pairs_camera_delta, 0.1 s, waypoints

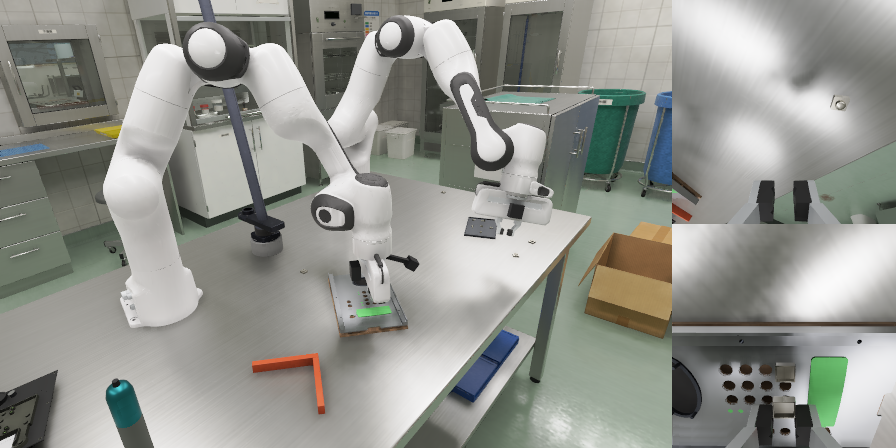R 88 161 957, 5 91 42, 13 41 -90, 15. L 469 19 1108, -15 97 22, 98 17 -9, 14. Camera 585, -5 -91 -41

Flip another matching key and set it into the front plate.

R: position x=+0 y=+0 z=+0 rotation rx=-0.1 ry=+0.0 rz=+0.0 grip=-15 | L: position x=+34 y=+12 z=+21 rotation rx=+6.7 ry=+6.0 rz=-5.7
